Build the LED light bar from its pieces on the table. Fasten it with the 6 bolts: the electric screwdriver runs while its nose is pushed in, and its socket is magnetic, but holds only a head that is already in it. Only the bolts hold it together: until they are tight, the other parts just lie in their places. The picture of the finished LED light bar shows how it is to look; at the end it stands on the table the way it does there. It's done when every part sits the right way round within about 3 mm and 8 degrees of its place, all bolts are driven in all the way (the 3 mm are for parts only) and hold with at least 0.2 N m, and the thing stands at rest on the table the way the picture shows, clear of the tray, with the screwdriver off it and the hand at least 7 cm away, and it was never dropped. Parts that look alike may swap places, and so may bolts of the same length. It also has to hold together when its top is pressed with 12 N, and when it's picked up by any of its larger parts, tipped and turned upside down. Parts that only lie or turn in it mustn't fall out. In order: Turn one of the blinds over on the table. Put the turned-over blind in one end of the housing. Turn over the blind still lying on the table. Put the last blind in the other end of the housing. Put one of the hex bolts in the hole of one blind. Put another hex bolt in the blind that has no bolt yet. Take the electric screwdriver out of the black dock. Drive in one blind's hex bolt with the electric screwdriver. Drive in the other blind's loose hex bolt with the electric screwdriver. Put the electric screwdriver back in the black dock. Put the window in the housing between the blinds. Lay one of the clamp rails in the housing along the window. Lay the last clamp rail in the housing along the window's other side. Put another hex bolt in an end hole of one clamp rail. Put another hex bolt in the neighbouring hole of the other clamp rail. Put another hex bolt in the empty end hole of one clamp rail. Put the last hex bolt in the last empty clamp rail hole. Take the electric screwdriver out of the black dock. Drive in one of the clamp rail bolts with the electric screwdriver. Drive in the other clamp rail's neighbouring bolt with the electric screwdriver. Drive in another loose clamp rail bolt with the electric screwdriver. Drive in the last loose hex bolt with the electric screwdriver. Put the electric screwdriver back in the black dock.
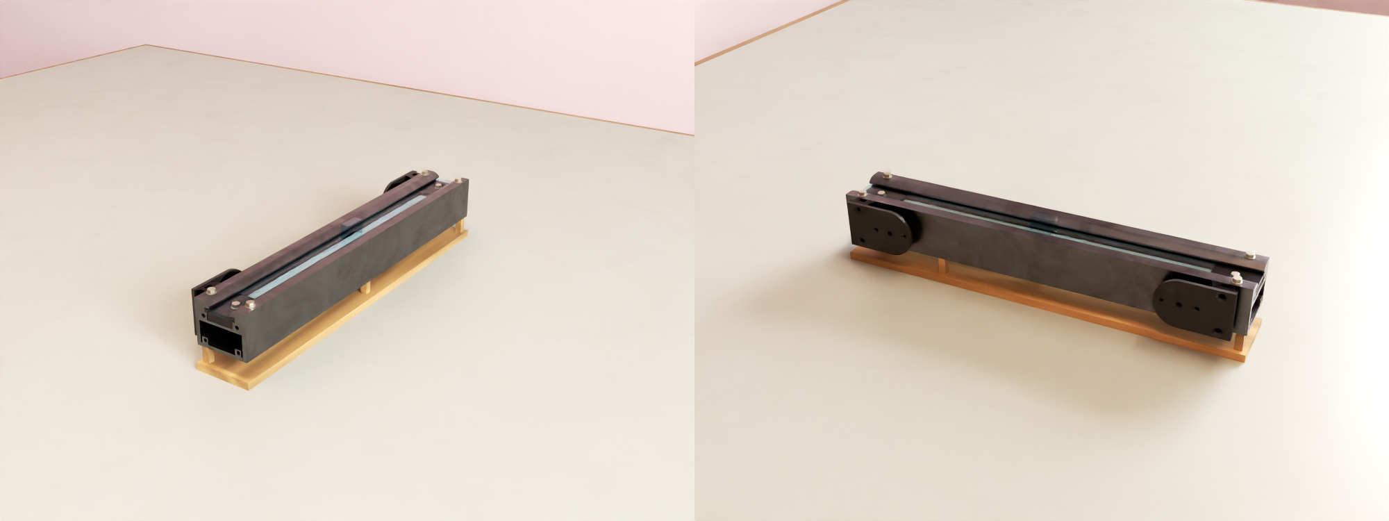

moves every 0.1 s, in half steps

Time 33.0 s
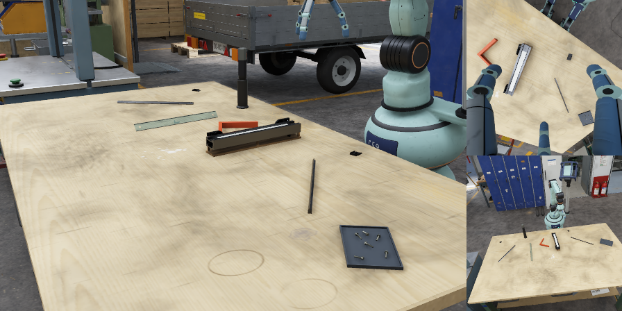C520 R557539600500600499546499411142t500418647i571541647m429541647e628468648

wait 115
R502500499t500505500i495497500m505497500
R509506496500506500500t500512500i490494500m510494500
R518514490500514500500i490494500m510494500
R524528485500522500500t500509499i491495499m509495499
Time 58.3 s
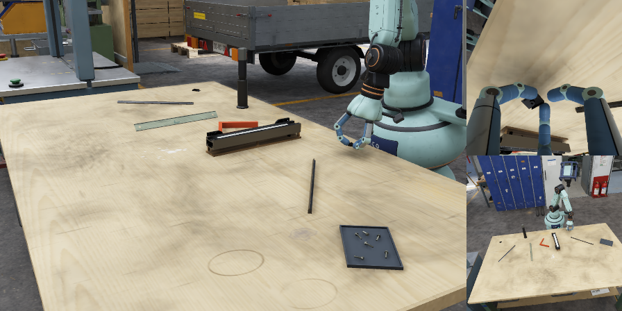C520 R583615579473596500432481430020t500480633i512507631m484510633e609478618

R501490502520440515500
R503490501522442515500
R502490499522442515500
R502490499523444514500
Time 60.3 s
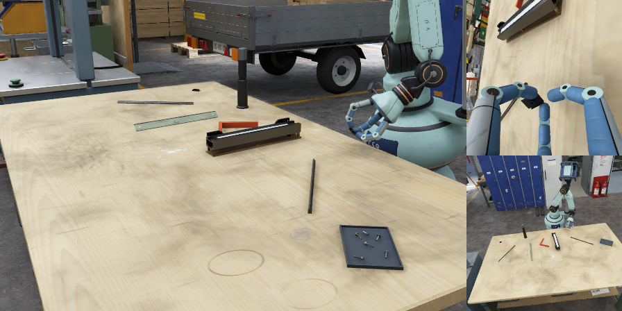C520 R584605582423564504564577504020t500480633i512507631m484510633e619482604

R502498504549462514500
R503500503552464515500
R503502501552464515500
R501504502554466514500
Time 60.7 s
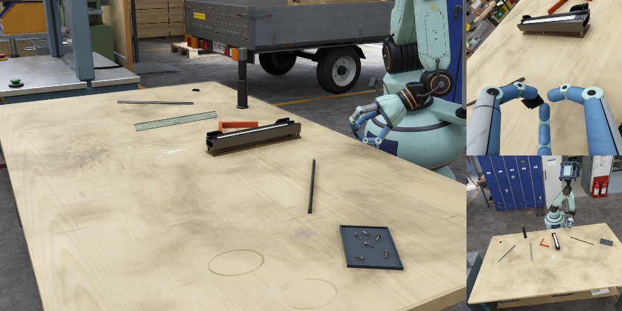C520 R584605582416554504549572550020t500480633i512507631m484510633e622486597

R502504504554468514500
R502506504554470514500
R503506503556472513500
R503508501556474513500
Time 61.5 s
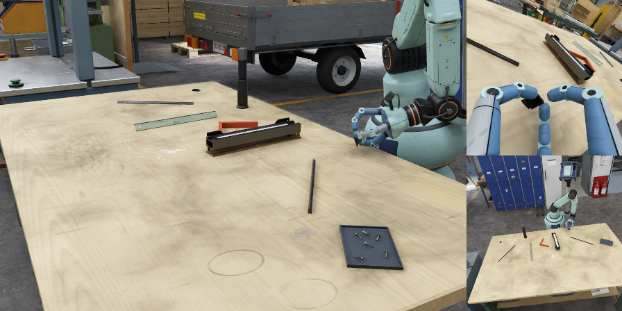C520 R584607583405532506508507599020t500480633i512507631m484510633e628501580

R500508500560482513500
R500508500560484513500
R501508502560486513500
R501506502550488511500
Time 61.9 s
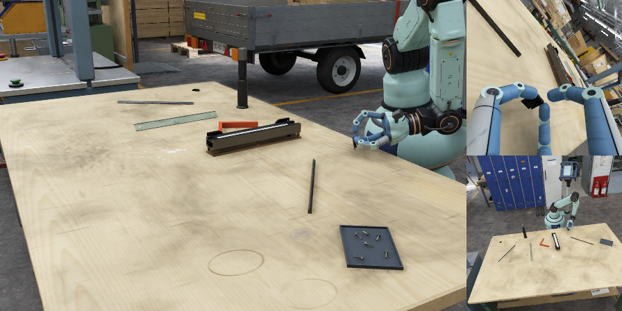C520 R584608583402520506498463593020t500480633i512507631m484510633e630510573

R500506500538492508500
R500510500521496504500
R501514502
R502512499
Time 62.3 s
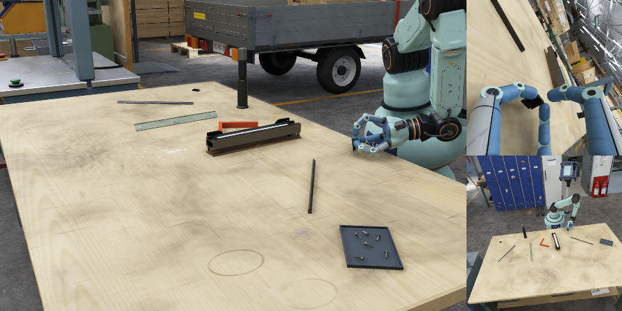C520 R584610583401516505496450587020t500480633i512507631m484510633e631515570

R504510498
R506508499
R506506499
R508502499
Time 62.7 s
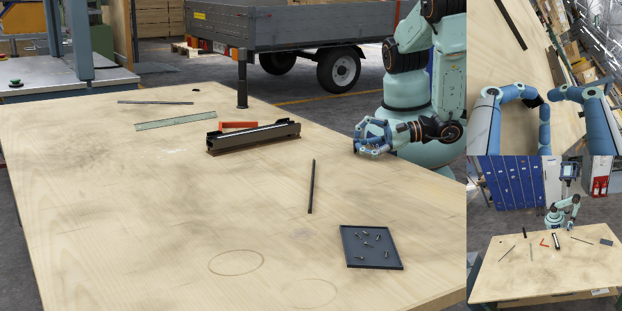C520 R585612583402516505496451587020t500480633i512507631m484510633e632517569

R510500498
R510500498
R509502501
R509504501
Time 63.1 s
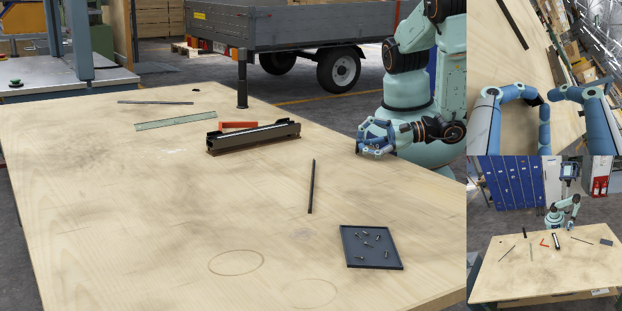C520 R587612583402517505496451587020t500480633i512507631m484510633e634517569

R508504499
R508502499
R506502499
R506504499
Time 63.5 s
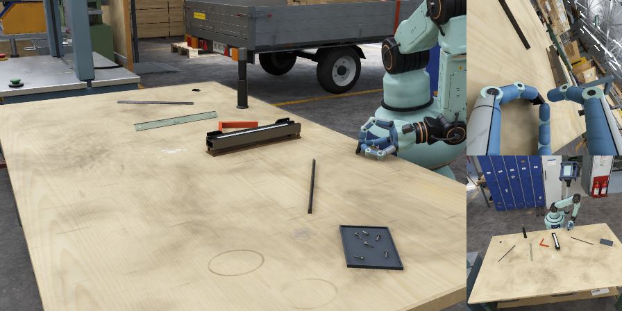C520 R589612583402517505496451587020t500480633i512507631m484510633e636517569

R508504499
R510504498
R511502500
R511502500
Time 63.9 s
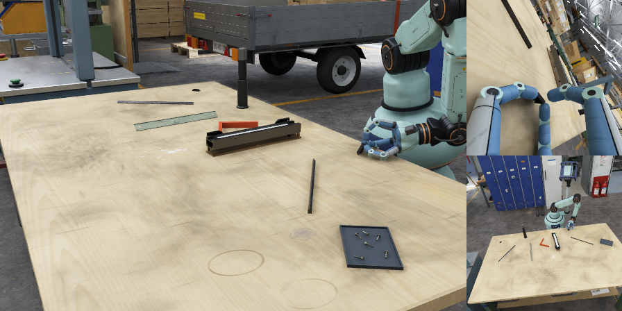C520 R591613583402517505496451587020t500480633i512507631m484510633e638518568

R509502501
R509502501
R509502501
hold
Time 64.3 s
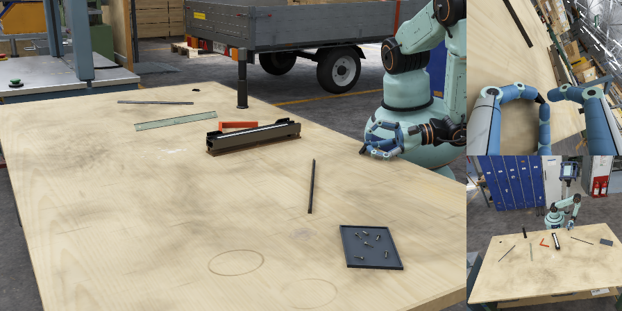C520 R593613583402516505496451587020t500480633i512507631m484510633e640518568

hold
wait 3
Rt500502499m502497498
Rt500501500m500499500
Rt500498500i502501500m498501500
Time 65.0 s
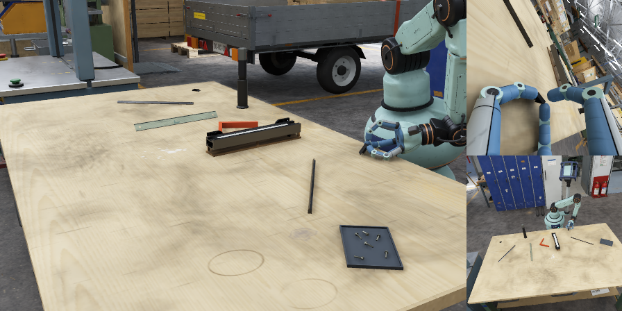C520 R593613583402517505496451587020t500480633i512507631m483510633e640518568

Rt500496500i504502500m496502500
Rt500493500i507504500m495503499
Ri507504501m496502500
Rt500496500
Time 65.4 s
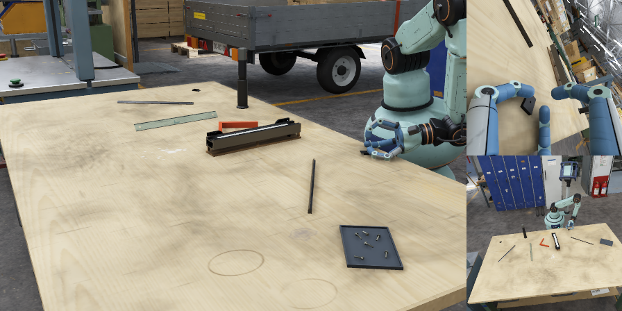C520 R593613583402517505496451587032t500474633i519511631m479513633e640518568

Ri503502502m499500500
hold
Ri501501501
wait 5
R500490500t500500499
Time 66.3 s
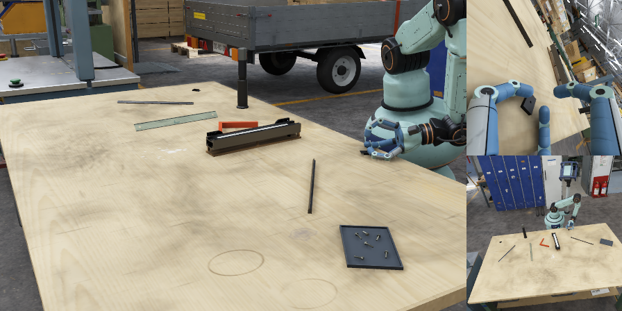C520 R593613583402517505496451587035t500473633i521512633m478513633e640518568

R500478500
R500476500497502497500t500502500
R500482500489502494500t500501501i501501500m499500500
R499488498473506483500
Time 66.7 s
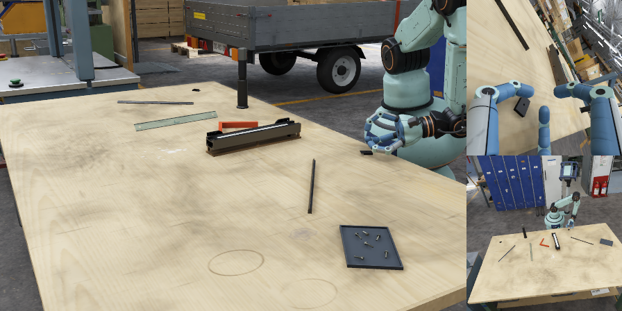C520 R593609583402521505495457590035t500474633i522513633m478513633e639512571

R501492497459512472500
R501496497453516466500
R501498497450518465500
R502500499450522465500
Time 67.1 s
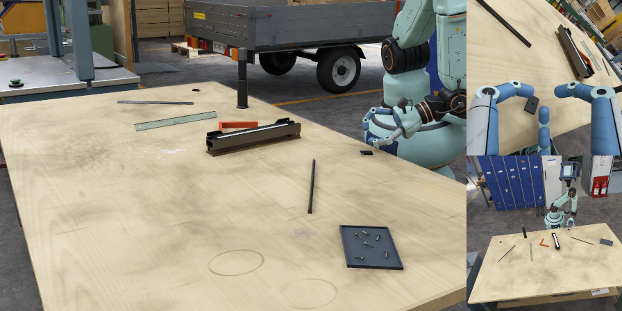C520 R593609582412547505501492600036t500474633i522513633m477513633e633497583

R502500499454526463500
R501500497456530463500
R500502496457534462500
R503502497460536463500
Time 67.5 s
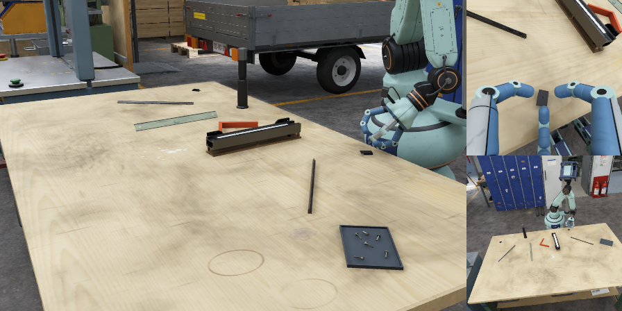C520 R595610582429571504527522594036t500474633i522513633m477513633e625485598

R501502497463538464500
R501504497464540463500
R498504496468544461500
R498504496473546462500
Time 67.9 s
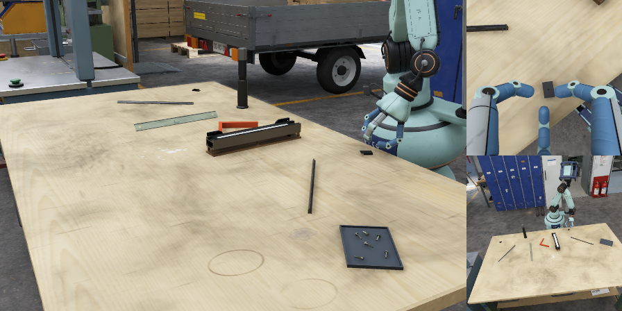C520 R596612581453588503562531573036t500474633i522513633m477513633e618478612

R498506496475546463500
R498504496477548462500
R499502498482550462500
R497502499486550462500
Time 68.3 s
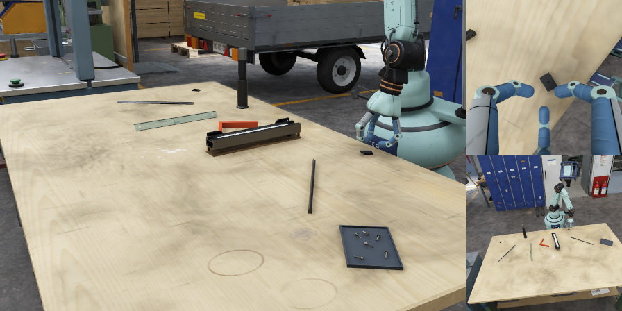C520 R596613580480598500590518539036t500474633i522513633m477513633e614475621

R497502497490548463500
R497502497494542470500
R500502500497530477500
R500502500499516487500
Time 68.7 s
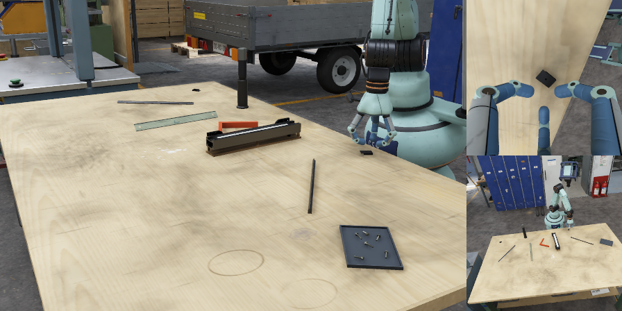C520 R596613579498600499599502514036t500474633i522513633m477513633e610476622

hold
hold
R503500501
hold
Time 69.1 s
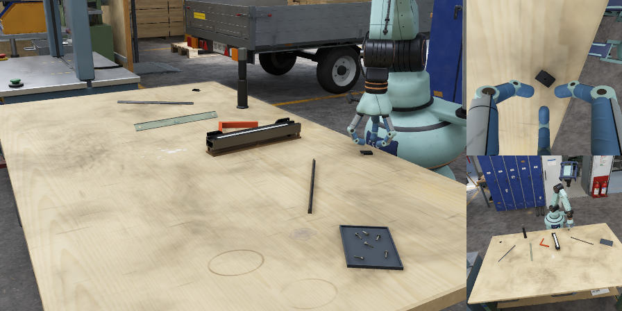C520 R596613579500600499599500512036t500474633i522513633m477513633e610476622

hold
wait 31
R500500500500510500500
R498500501500522500500
R498500501500538500500
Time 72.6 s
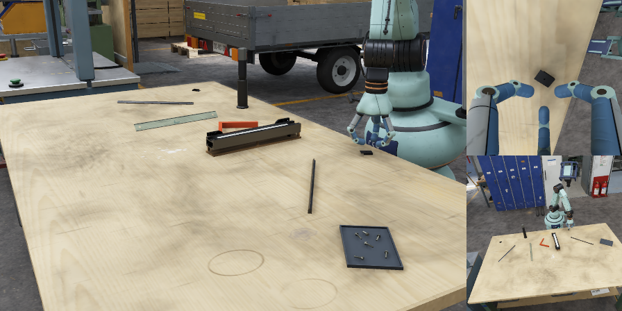C520 R596613580500600499600500504036t500474633i522513633m477513633e610476622

R496500502500552500500
R494502502500560500500
R494504502500562500500
R495504504500562500500
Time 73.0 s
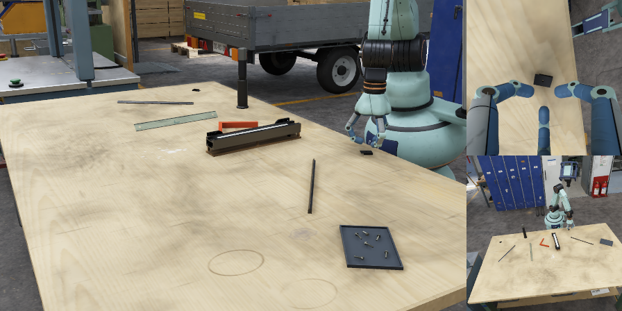C520 R595614580500600499592499462036t500474633i522513633m477513633e610476622

R495504504500562500500
R493506505500560500500
R493506505500560500500
R493506505500562500500
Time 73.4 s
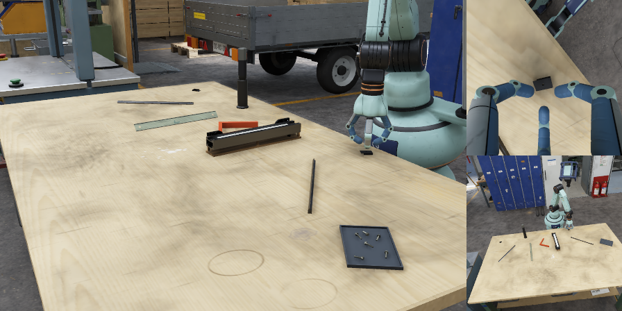C520 R594615581500600499565499424036t500474633i522513633m477513633e609477622

R493506503500562500500
R494506502500560500500
R495506504500560500500
R496508506500560500500
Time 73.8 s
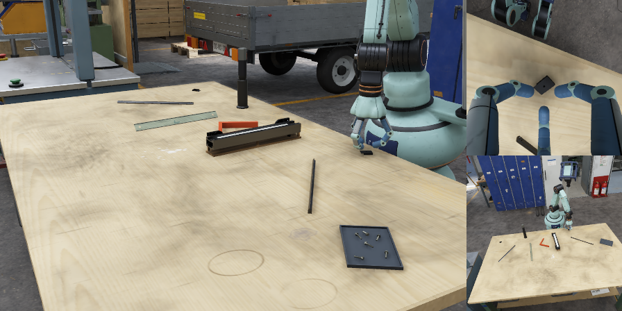C520 R593616582500600499524499403036t500474633i522513633m477513633e608477621

R497508503500560500500
R497506503500562500500
R497506503500562500500
R499506503500560500500
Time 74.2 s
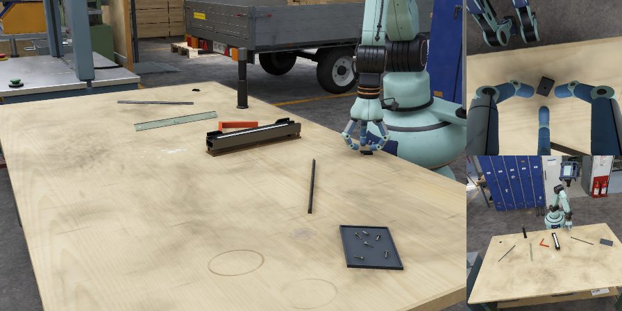C520 R592618582500600499478499402036t500474633i522513633m477513633e607478620

R498506501500556500500
R498508501500540500500
R498510501500522500500
R500506500500510500500
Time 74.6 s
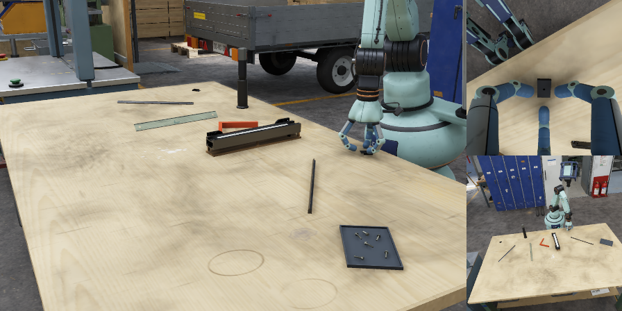C520 R592619583500600499450499413036t500474633i522513633m477513633e606479619

R500502500
hold
hold
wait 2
R500504500
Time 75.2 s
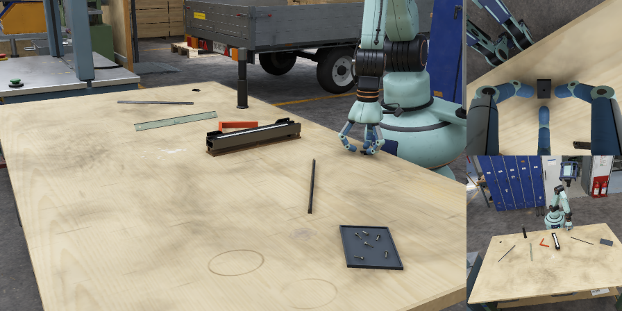C520 R592620583500600499448499415036t500474633i522513633m477513633e606479619

R500508500
R500510500
R501508502
R501506502
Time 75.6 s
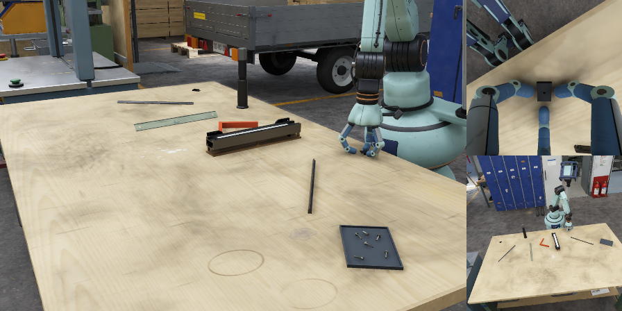C520 R592621583500600499448499415036t500474633i522513633m477513633e605480617

R500506500
R500500500
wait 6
R499498498
R499496498
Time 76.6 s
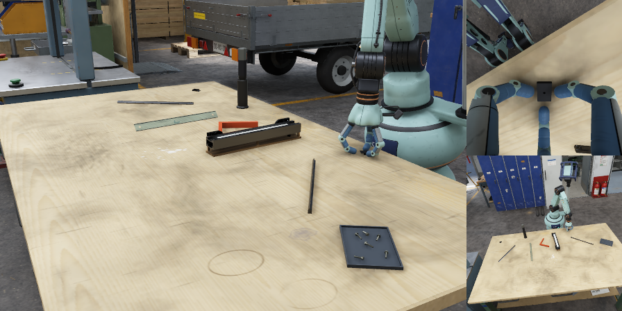C520 R592621583500600499448499415036t500474633i522513632m477513633e605480617

R500496500
hold
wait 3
Rt500505500i496497500m505498500
hold
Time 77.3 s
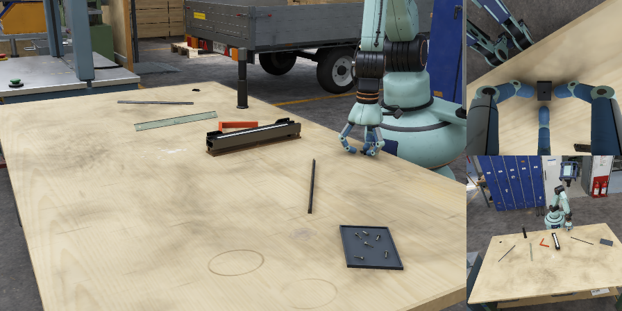C520 R592621583500600499448499415036t500474633i522513633m477513633e605480618

Rt500505500i496497500m505498500
Rt500504500i496498500m504497500
Ri496498500m504498500
Rt500499500i499500500m500499500
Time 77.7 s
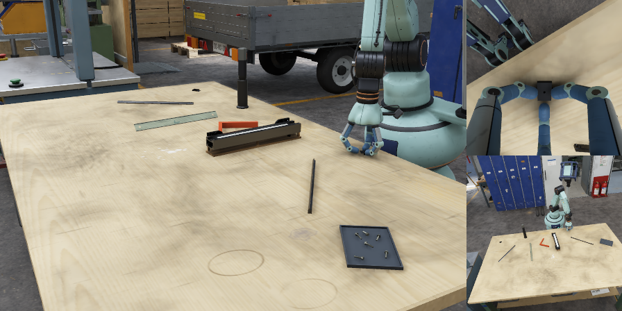C520 R592621583500600499448499415023t500480633i517510633m484509633e605480618

Rt500501498i497498498m502499498
Ri497497497m502499498
Rt500503498i496497497m503498498
Ri497497498
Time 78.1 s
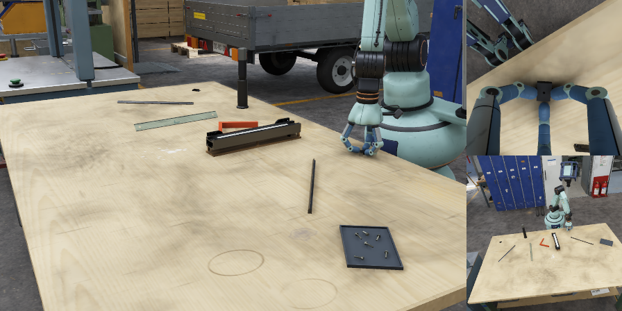C520 R592621583500600499448499415022t500479633i516510632m485508631e605480618

hold
hold
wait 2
R500498500
R500496500
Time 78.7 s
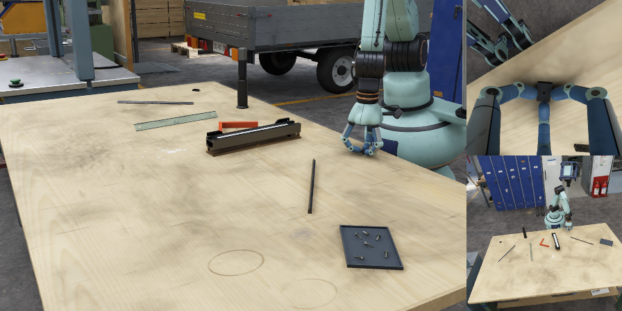C520 R592621583500600499448499415020t500480633i516511632m487507631e605480618

R500494500i498496498
R502490499
R502484499
R500480500
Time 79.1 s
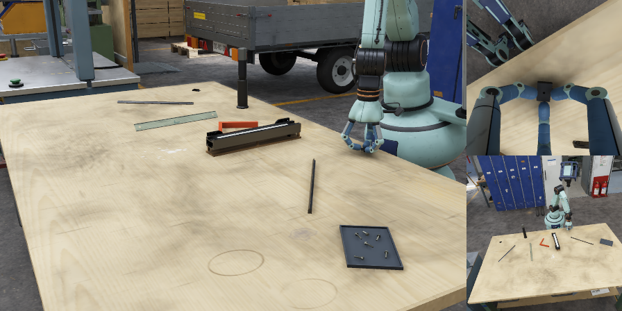C520 R592619583500600499448499415020t500480633i516511632m487507630e606478619

R498480501
R500482500
R500486500
hold
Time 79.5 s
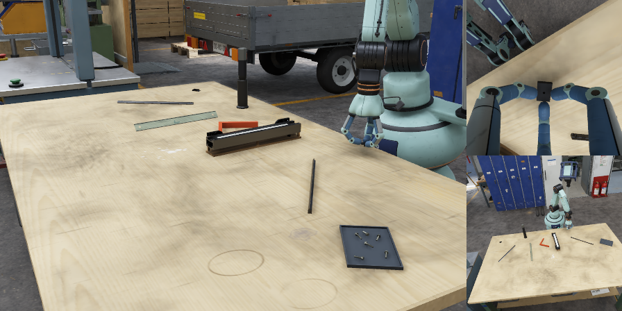C520 R592615583500600499448499415020t500480633i516511632m487507630e608476623

hold
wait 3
Ri498495498
hold
hold
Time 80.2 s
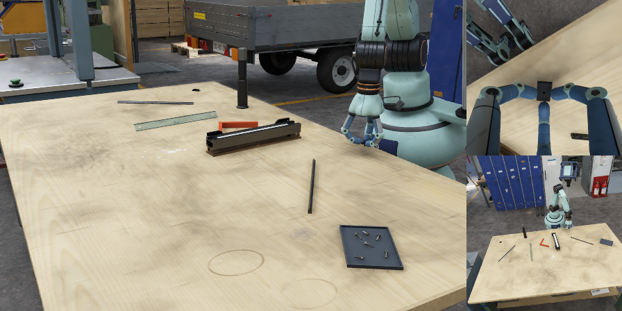C520 R592615583500600499448499415020t500480633i516510632m487507630e608476623

hold
hold
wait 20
Ri498495499
hold
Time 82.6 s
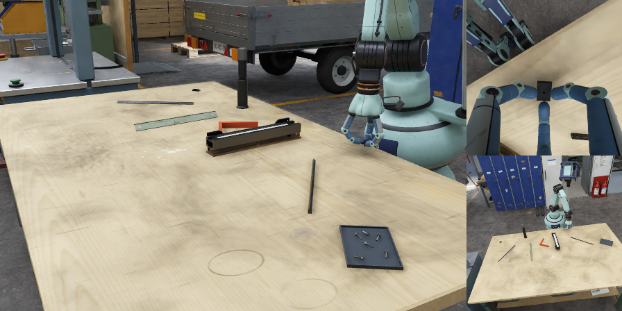C520 R592615583500600499448499415021t500480633i517510633m487507630e608476623

hold
hold
Ri497496497
hold
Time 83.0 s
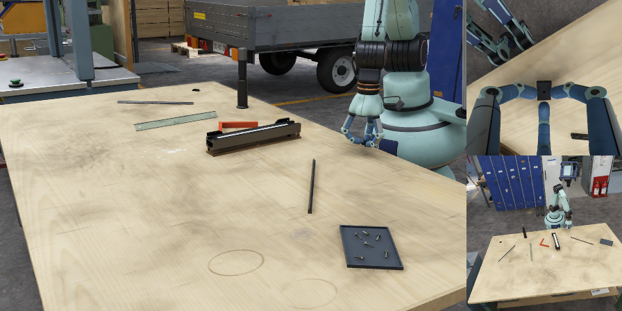C520 R592615583500600499448499415021t500480633i517510634m487507630e608476623

hold
hold
Ri496496497
hold
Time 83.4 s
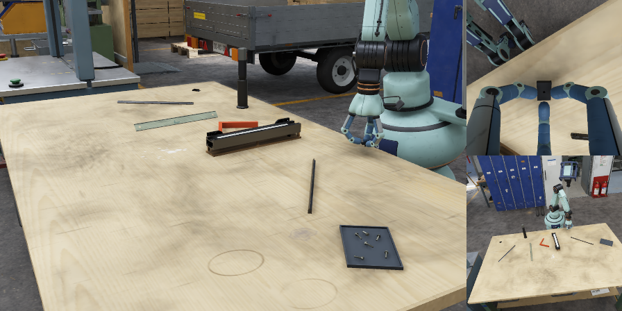C520 R592615583500600499448499415021t500480633i517510633m487507630e608476623

hold
hold
hold
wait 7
R500500500500502500500
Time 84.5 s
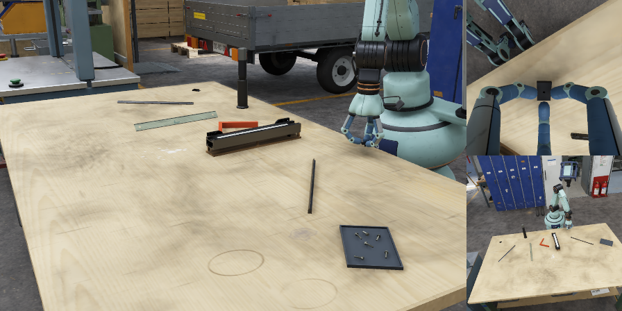C520 R592615583500600499448499415021t500480633i517510633m487507630e608476623

R491498499500510500500
R478496501500522500500
R464492502500538500500
R450490504500550500500i496496497
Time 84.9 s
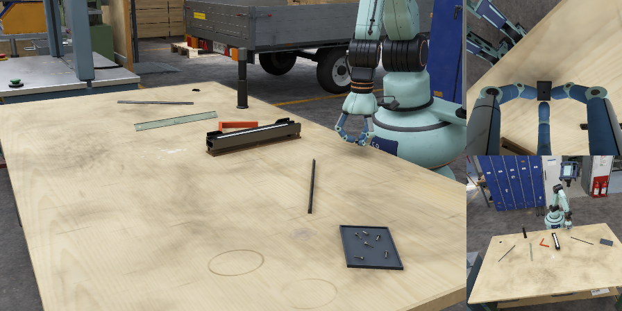C520 R586613583500600499431499428021t500480633i517510633m487507630e608477623

R438486507500558500500
R430486509500560500500
R420482511501560502500
R413478511501558502500t500503499
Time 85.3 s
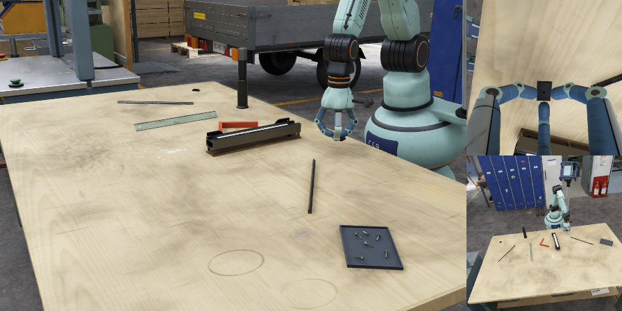C520 R569610585500600499406499465021t500480633i516510633m487507630e604477625

R409478511500558500500
R406482510500558500500
R402484510501560502500
R404484509501560502500i497496498
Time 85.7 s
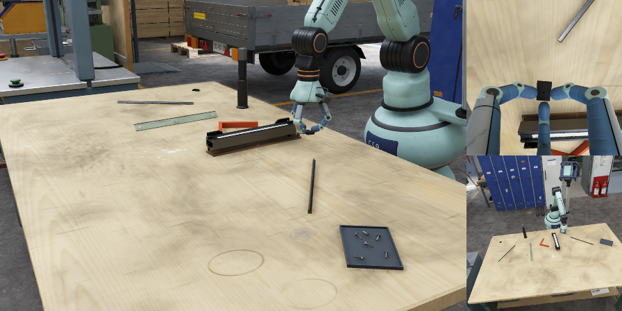C520 R548605587500600499401500510020t500479633i516510633m487507630e597480625

R402486510501558502500
R397486509501558502500t500503498
R397488508501558502500
R398492507501558502500
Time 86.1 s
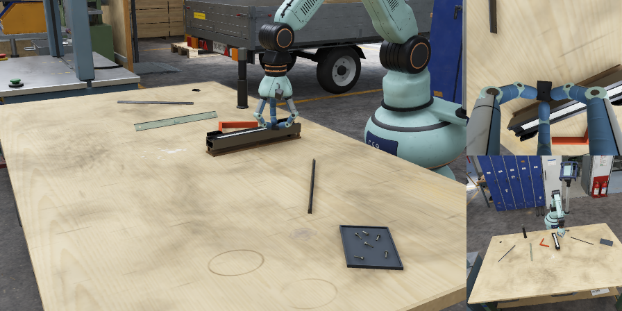C520 R526603589500600499415500552020t500479633i516510633m487507630e587486624

R400494506501560502500
R400494506501560502500
R412498508501558502500i498496498
R426502510501558502500
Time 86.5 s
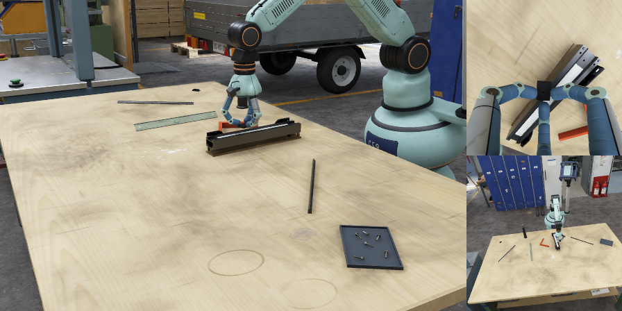C520 R505602590500600500446500584020t500479633i516510633m487507630e576496622

R440506506499558503500
R451510504499558503500
R461512501500548500500
R474510500500534500500
